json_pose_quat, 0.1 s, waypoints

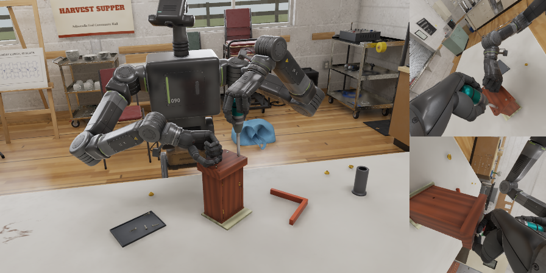R 500 55 198, 71 50 -49, -57 82 0, 0, tips 17 38 106, 19 55 107, 7 43 72, -10 40 64, -21 39 58. L 454 129 320, 3 -4 -100, -46 89 -5, 26, tips 16 -28 124, 24 -68 125, 7 -70 125, -10 -43 56, -22 -42 51. Base. Camera 1332 -71 654, -91 10 -40, 13 99 -5
{"right": {"position": [0.500, 0.055, 0.198], "rotation": [0.480, -0.261, 0.824, 0.149], "gripper": 0.000, "thumb": [0.017, 0.038, 0.106], "index": [0.019, 0.055, 0.107], "middle": [0.007, 0.043, 0.072], "ring": [-0.010, 0.040, 0.064], "little": [-0.021, 0.039, 0.058]}, "left": {"position": [0.454, 0.129, 0.320], "rotation": [0.009, -0.238, 0.971, -0.025], "gripper": 0.026, "thumb": [0.016, -0.028, 0.124], "index": [0.024, -0.068, 0.125], "middle": [0.007, -0.070, 0.125], "ring": [-0.010, -0.043, 0.056], "little": [-0.022, -0.042, 0.051]}, "base": [0.000, 0.000, 0.000]}

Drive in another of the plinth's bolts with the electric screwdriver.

{"right": {"position": [0.501, 0.055, 0.192], "rotation": [0.478, -0.262, 0.825, 0.152], "thumb": [0.018, 0.038, 0.106], "index": [0.019, 0.056, 0.108], "middle": [0.007, 0.043, 0.073], "ring": [-0.010, 0.040, 0.063]}, "left": {"position": [0.453, 0.129, 0.337], "rotation": [0.007, -0.242, 0.970, -0.024], "gripper": 0.010, "thumb": [0.018, -0.054, 0.114], "index": [0.022, -0.056, 0.122], "middle": [0.006, -0.054, 0.119], "ring": [-0.011, -0.042, 0.056], "little": [-0.021, -0.041, 0.052]}}
